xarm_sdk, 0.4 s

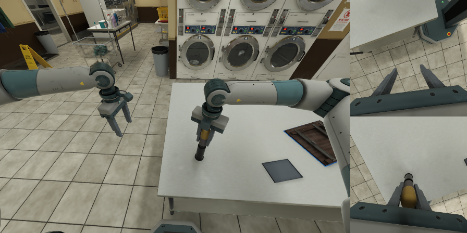R 486 -106 151, 1 0 -100, -50 -86 0, 35. L 528 269 175, 0 0 -100, -98 18 0, 80. Base. Camera 138 5 636, 72 4 -70, 5 -100 0
right.set_servo_cartesian([486.3, -105.6, 150.7, -179.9, -0.3, -30.1])
right.set_gripper_position(233)
left.set_servo_cartesian([528.1, 268.8, 175.4, 179.9, -0.1, -100.2])
left.set_gripper_position(532)
base.move(0.0, 0.0, 0.0)

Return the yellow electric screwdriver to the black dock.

right.set_servo_cartesian([484.3, -105.2, 148.9, -180.2, 0.1, -30.1])
right.set_gripper_position(405)
left.set_servo_cartesian([528.0, 268.8, 175.5, 180.0, 0.0, -100.2])
base.move(0.1, 0.1, 0.0)
